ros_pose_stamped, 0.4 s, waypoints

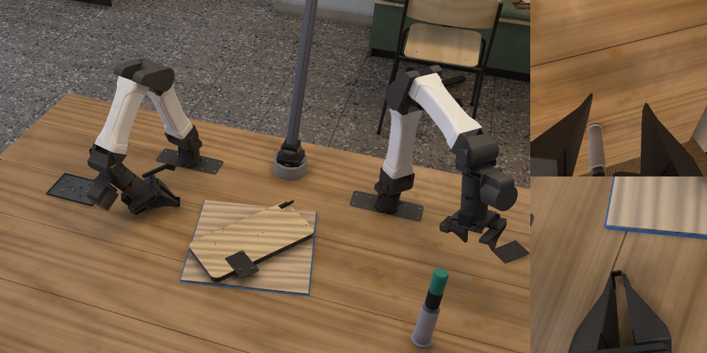R 259 -254 23, -30 51 -81, 87 50 0, 13. L 261 534 134, 23 18 -96, 35 90 25, 63. Camera 1355 363 1150, -73 -24 -64, -32 95 1
right_pose: {position: {x: 0.2595, y: -0.2541, z: 0.0233}, orientation: {x: -0.476, y: -0.824, z: -0.152, w: 0.268}}
right_gripper: {position: 0.0129}
left_pose: {position: {x: 0.2609, y: 0.5338, z: 0.1336}, orientation: {x: 0.192, y: 0.971, z: 0.111, w: 0.094}}
left_gripper: {position: 0.0628}

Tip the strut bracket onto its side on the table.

right_pose: {position: {x: 0.2595, y: -0.2541, z: 0.0233}, orientation: {x: -0.476, y: -0.824, z: -0.153, w: 0.267}}
right_gripper: {position: 0.0029}
left_pose: {position: {x: 0.2165, y: 0.5784, z: 0.1019}, orientation: {x: 0.276, y: 0.955, z: 0.102, w: 0.028}}
